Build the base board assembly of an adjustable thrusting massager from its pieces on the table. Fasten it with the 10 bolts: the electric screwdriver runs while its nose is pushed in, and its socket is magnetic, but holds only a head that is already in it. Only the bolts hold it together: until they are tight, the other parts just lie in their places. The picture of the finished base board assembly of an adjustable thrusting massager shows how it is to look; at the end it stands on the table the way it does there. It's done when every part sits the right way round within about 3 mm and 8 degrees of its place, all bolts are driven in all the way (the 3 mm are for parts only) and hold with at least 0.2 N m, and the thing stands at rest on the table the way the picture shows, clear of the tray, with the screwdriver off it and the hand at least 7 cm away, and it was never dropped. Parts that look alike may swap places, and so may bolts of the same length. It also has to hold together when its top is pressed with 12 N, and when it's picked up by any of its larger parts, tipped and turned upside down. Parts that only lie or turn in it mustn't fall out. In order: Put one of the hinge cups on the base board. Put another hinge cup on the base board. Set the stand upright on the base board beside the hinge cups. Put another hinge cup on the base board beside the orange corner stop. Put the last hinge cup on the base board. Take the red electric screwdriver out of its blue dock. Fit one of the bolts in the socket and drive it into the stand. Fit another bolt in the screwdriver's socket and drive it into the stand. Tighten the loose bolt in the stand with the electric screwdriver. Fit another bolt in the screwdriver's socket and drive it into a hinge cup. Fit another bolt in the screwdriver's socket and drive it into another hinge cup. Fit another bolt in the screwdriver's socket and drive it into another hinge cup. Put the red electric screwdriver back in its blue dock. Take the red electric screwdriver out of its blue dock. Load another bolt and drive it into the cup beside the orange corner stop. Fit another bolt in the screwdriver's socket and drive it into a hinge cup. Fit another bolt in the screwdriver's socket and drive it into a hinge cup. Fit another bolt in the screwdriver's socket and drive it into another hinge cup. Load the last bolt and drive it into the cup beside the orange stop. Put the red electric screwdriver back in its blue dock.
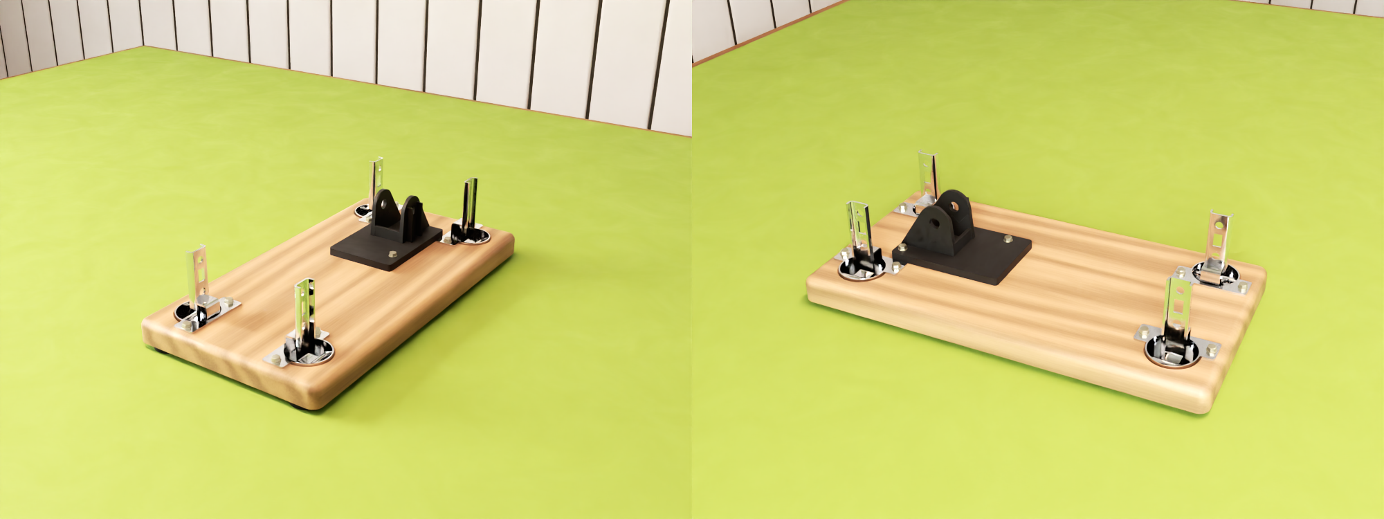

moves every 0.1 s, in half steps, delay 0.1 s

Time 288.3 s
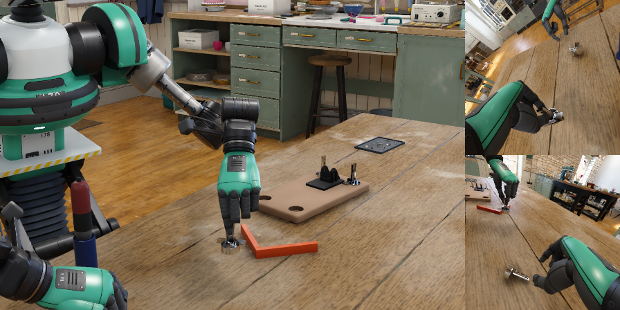C518 R454632455512589544598483508015t515526624i515568626m506544574r490540566l478539559e365573482 L501623515501600500507500600000t515462624i517449625m507456566r490458558l478459553e491602617

R497518539500498500500i500499500
R498524538500498500500
R500532528t500501500
R499538514
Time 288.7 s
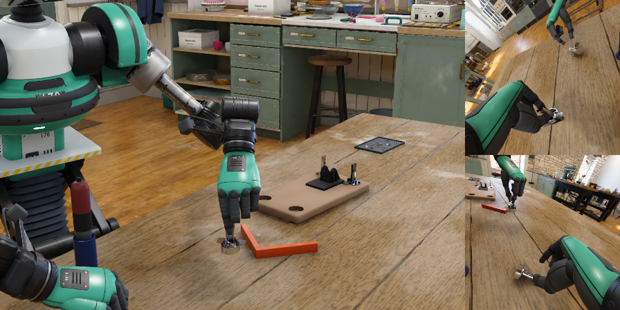C518 R453636462511589544598483509014t515527624i515567626m506544574r490540566l478539559e360574482 L501623515501600500507500600000t515462624i517449625m507456566r490458558l478459553e491602617

R500536504
R500530500
hold
hold
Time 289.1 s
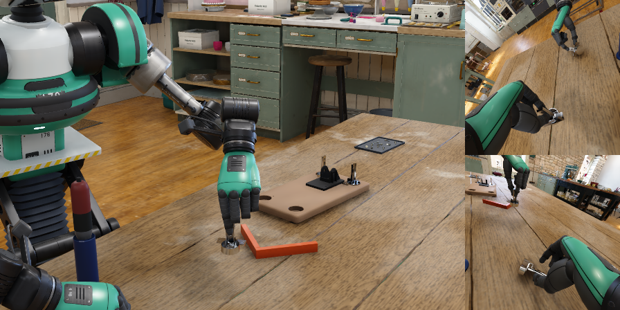C518 R453643464511589544598483509013t515527624i515567626m506544574r490540566l478539559e361578483 L501623515501600500507500600000t515462624i517449625m507456566r490458558l478459553e491602617

R500498500
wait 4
R498500501
R498504501
R501508502
